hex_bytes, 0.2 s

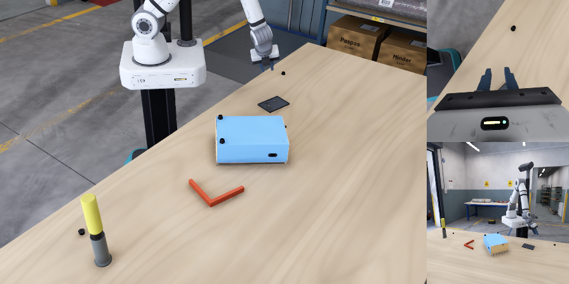R 229 860 1671, 21 87 45, 98 -22 -3, 29. Base. Camera 978, 0 60 80, 100 0 0

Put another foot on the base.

9488EA9438C66F572EBC8800800800
